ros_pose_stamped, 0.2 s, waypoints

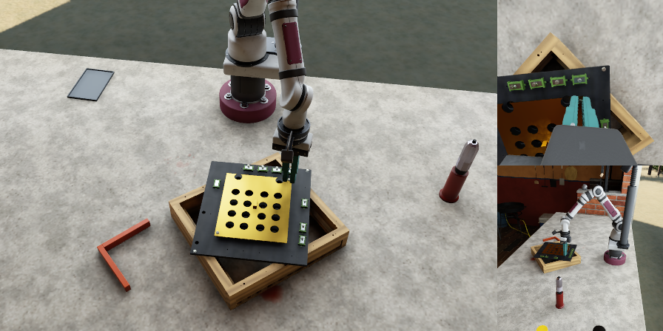R 356 153 93, 0 1 -100, 16 99 1, 6. Camera 1135 170 966, -67 -10 -73, -15 99 0
pose: {position: {x: 0.3559, y: 0.1530, z: 0.0925}, orientation: {x: -0.082, y: -0.997, z: -0.004, w: 0.001}}
gripper: {position: 0.0062}

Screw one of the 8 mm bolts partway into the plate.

pose: {position: {x: 0.3561, y: 0.1528, z: 0.0927}, orientation: {x: -0.086, y: -0.996, z: -0.002, w: 0.006}}
gripper: {position: 0.0063}
